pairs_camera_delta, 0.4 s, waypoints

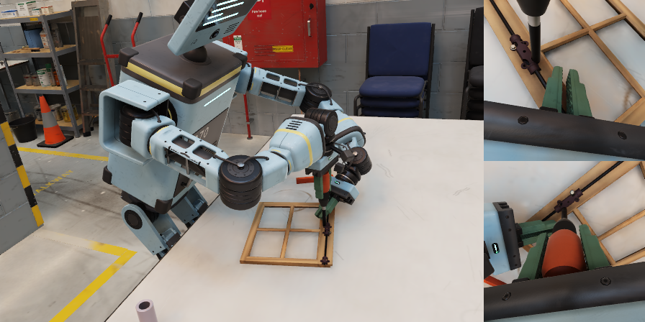R 231 84 1234, 11 90 42, -59 40 -70, 38. L 241 163 1323, -60 78 -18, -59 -27 76, 7. Base. Camera 755, -11 -90 -42

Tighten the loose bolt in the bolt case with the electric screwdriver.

R: position x=+1 y=+5 z=+3 rotation rx=-0.1 ry=+0.1 rz=-0.3 grip=-38 | L: position x=+0 y=+5 z=+4 rotation rx=+0.3 ry=+0.0 rz=+0.4 grip=+1 | base forward=-1 left=+0 turn_left=+0.0
